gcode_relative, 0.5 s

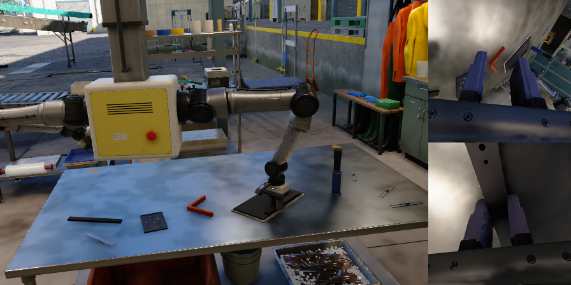R 132 -524 29, 0 0 -100, 65 76 0, 21. L 372 263 249, 26 -72 -64, 24 -59 77, 31. Base. Camera -1415 -322 819, 95 3 -31, 2 -100 -5

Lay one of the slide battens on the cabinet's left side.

T1 G91 G1 X-0.1 Y0.0 Z-0.7 A0.4 B0.1 C0.0 S42.2
